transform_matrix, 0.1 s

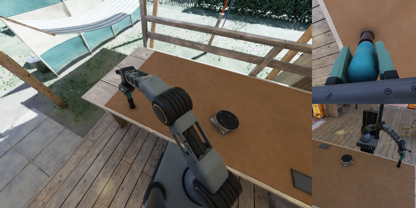R 351 577 190, 5 33 -94, 98 -18 -1, 37. Base. Head 25 56. Camera 5 197 736, 51 24 -83, 42 -91 0
matrix: 0.169 0.984 0.052 0.351 0.926 -0.177 0.334 0.577 0.338 -0.009 -0.941 0.190; gripper: 0.037
base: 0.000 0.000 0.000
head: 0.437 0.977

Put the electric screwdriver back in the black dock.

matrix: 0.168 0.984 0.051 0.351 0.926 -0.176 0.335 0.577 0.339 -0.009 -0.941 0.187; gripper: 0.028
